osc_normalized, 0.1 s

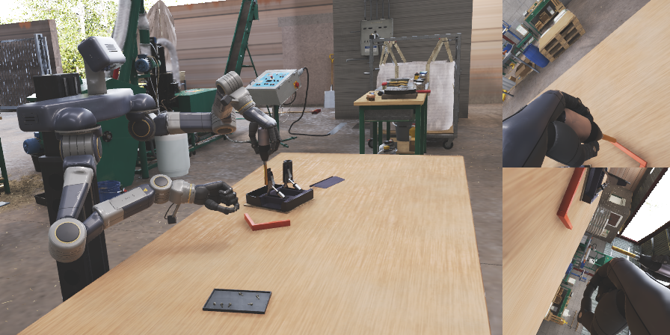R 524 -130 124, 90 -29 -33, 32 95 4, 0, tips 18 40 105, 19 53 107, 7 44 67, -10 41 60, -21 40 55. L 581 27 274, -2 2 -100, -99 11 3, 27, tips 15 -27 124, 24 -69 125, 6 -69 125, -10 -43 56, -22 -42 51. Base. Camera 914 -1442 580, -24 94 -23, 97 23 -6

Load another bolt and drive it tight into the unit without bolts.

[0.004, 0.100, 0.042, -0.033, -0.102, 0.018, 1.00, 0.000, 0.000, 0.000, 0.000, 0.000, 0.000, 0.000, 0.000, 0.000, 0.000, 0.000, 0.000, 0.000, 0.000, 0.000, -0.043, -0.117, 0.026, 0.005, 0.005, -0.017, 0.74, 0.000, 0.000, 0.000, 0.000, 0.000, 0.000, 0.000, 0.000, 0.000, 0.000, 0.000, 0.000, 0.000, 0.000, 0.000, 0.000, 0.000, 0.000]
